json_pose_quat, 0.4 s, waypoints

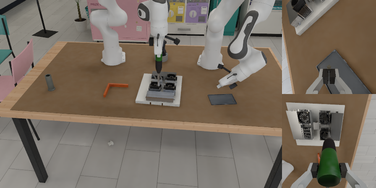R 481 19 299, 0 2 -100, 100 0 0, 37. L 456 373 84, -1 -71 -71, -78 44 -43, 2. Camera 1746 107 939, -80 -12 -59, -13 99 -3
{"right": {"position": [0.481, 0.019, 0.299], "rotation": [0.005, -0.708, -0.706, -0.006], "gripper": 0.037}, "left": {"position": [0.456, 0.373, 0.084], "rotation": [0.170, 0.401, -0.832, 0.342], "gripper": 0.002}}

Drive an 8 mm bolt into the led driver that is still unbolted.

{"right": {"position": [0.481, 0.019, 0.300], "rotation": [0.008, -0.707, -0.707, -0.005], "gripper": 0.000}, "left": {"position": [0.453, 0.352, 0.089], "rotation": [0.261, 0.455, -0.743, 0.417], "gripper": 0.004}}
